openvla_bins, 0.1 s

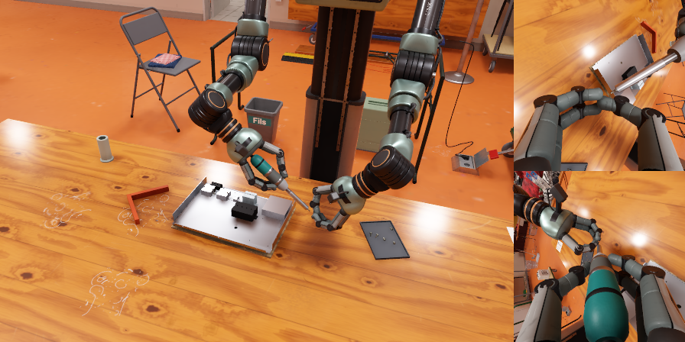R 49 18 997, 70 70 16, -72 69 13, 19, tips 0 -18 145, 12 20 146, -12 16 146. L 142 112 1015, -61 50 61, -37 -86 34, 0, tips 0 6 129, 12 -4 130, -12 -4 131. Base. Camera 827, 2 -82 -57

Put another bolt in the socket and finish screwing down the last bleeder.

124 126 135 133 127 135 8 128 128 128 128 128 128 128 128 128 134 130 132 135 123 117 1 128 130 129 128 125 129 128 125 129 128 128 128
